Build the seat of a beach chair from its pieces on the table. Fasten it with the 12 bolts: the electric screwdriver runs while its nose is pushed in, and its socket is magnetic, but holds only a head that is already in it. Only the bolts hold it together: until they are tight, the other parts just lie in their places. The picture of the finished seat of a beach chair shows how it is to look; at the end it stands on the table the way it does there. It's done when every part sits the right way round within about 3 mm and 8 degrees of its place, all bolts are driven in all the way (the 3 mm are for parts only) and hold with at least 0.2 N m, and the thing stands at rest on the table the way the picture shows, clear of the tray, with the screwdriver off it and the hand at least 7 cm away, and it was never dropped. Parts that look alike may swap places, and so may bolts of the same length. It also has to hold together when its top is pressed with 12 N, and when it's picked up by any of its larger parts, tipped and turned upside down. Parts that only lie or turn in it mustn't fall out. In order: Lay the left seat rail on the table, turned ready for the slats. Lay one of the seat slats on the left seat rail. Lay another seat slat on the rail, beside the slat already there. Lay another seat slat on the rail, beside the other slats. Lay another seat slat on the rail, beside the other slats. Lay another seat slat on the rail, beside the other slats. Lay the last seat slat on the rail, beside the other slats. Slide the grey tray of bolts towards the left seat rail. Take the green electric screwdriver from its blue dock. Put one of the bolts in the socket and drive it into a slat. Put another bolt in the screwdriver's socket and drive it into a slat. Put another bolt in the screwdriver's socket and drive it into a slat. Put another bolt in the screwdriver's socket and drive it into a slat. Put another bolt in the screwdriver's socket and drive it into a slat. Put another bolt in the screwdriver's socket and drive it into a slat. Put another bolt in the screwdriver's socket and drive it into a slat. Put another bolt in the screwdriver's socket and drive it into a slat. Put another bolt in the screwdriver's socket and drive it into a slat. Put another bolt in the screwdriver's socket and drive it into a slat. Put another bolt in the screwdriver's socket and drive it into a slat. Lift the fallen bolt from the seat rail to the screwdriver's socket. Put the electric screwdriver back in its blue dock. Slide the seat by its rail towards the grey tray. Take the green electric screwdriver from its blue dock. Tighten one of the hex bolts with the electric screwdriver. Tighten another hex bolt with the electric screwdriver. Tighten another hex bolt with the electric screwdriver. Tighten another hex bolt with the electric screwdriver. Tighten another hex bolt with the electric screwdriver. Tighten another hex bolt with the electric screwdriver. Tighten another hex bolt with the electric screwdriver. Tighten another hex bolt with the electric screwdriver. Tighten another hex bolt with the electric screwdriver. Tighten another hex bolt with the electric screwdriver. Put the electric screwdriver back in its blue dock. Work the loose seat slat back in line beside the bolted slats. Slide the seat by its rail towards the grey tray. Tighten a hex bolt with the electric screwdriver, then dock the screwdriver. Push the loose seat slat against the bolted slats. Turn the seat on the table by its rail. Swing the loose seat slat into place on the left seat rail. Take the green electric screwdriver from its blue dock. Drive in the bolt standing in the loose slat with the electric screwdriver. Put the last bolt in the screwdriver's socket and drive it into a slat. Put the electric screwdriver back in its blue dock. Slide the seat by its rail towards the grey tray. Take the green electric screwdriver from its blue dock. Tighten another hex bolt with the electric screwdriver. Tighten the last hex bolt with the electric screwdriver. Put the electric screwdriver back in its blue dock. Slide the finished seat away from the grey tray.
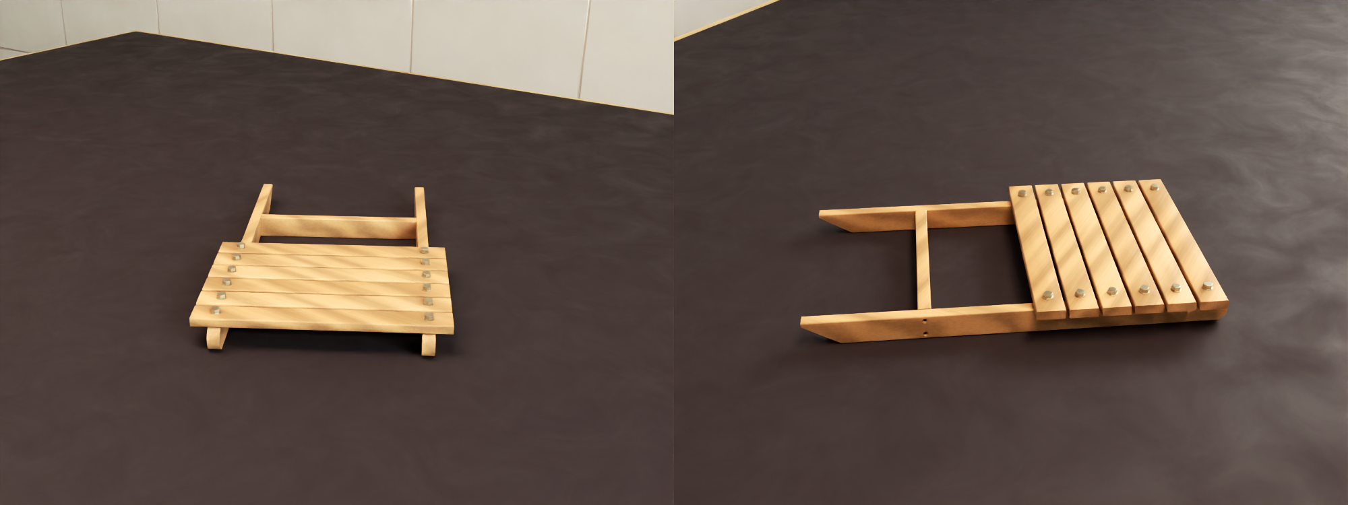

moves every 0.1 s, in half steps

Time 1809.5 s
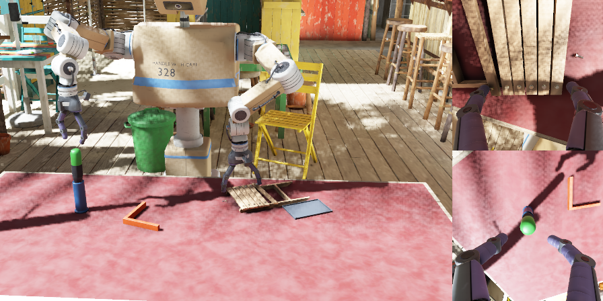C522 R376643623500600500584500446064t500459646i500540646e361560674 L517702657506600502406507468126t500571646i500429647e554598658

Lt500494501i500509502
L504496502t500494502i500510503
L504496502t500498501i500506502
Lt500497501i500507502
L502496503t500497501i500503501
Lt500496501i500505501
